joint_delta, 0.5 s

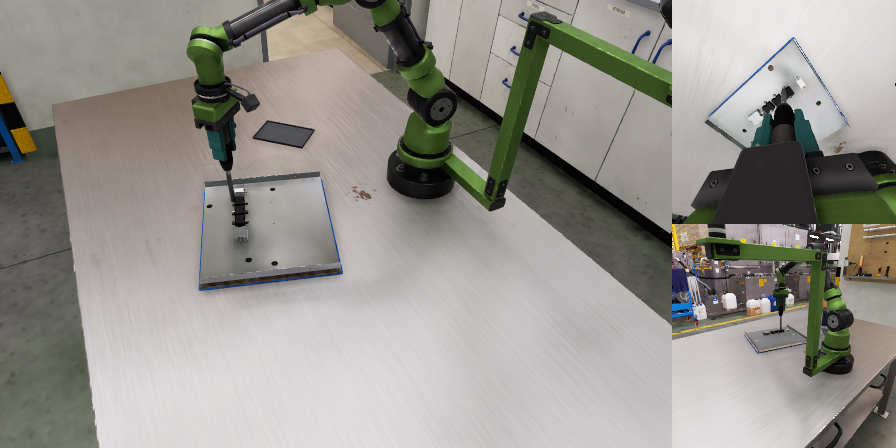R joints 6 27 -6 85 -20 80 10, 457 -83 169, 0 0 -100, -71 -70 0, 30. Camera 634 802 752, -33 -66 -67, -90 44 0

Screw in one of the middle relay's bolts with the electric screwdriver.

R469511506483495508534470
